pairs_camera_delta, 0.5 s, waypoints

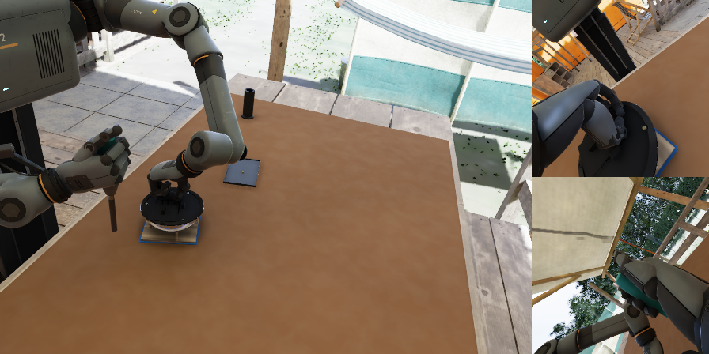R -257 -79 791, 47 -69 55, 86 21 -47, 0, tips 69 94 78, 24 36 85, 6 25 70, -12 22 63. L -244 50 1072, -15 79 60, 94 30 -16, 0, tips 17 -37 107, 24 -53 109, 6 -44 66, -13 -42 59. Base. Camera 1478, 10 -83 -55

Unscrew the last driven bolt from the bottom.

R: position x=+0 y=-1 z=+0 rotation rx=-0.3 ry=-0.1 rz=+0.1 thumb thumb_x=-3 thumb_y=+1 thumb_z=+1 index index_x=+0 index_y=-1 index_z=-6 middle middle_x=+0 middle_y=+1 middle_z=-5 ring ring_x=+0 ring_y=+2 ring_z=-6 | L: position x=+2 y=+1 z=+0 rotation rx=+2.0 ry=-17.3 rz=-11.3 thumb thumb_x=+1 thumb_y=-3 thumb_z=-1 index index_x=+0 index_y=+3 index_z=-3 middle middle_x=+0 middle_y=+0 middle_z=+1 ring ring_x=+0 ring_y=+0 ring_z=+1 | base forward=+0 left=+0 turn_left=+0.0
